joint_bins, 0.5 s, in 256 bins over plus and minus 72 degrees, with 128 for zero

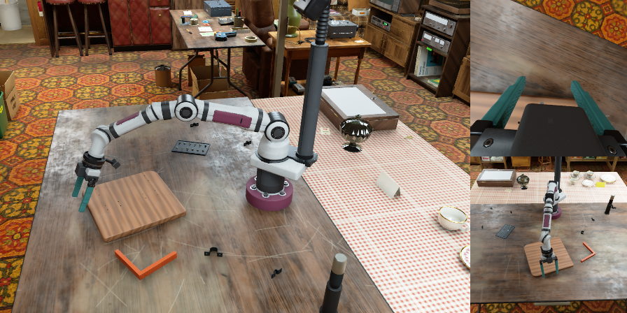R joints 52 70 46 3 48 -46, 436 -492 55, 39 -21 -90, -47 -88 1, 80. Camera 1142 506 932, -74 -42 -52, -51 86 3

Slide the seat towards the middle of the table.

127 128 140 136 114 128 255
